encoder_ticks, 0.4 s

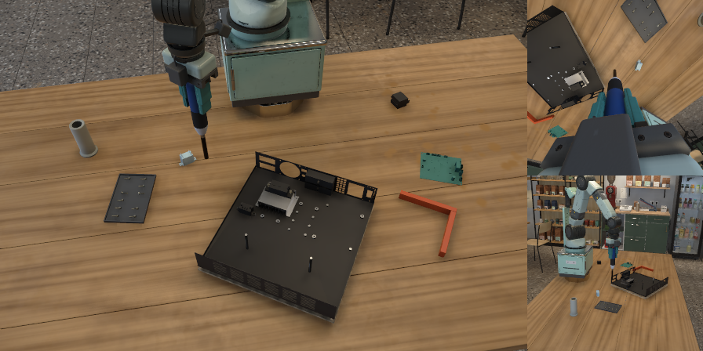R joints 40 15 12 127 -5 38 20, 310 -203 269, -1 0 -100, -69 -72 0, 32. Camera 1050 -164 892, -64 8 -76, 15 99 -2
2507,2217,2190,3498,1990,2485,2273,32

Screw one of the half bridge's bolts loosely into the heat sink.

2380,2246,2241,3478,1962,2483,2384,0
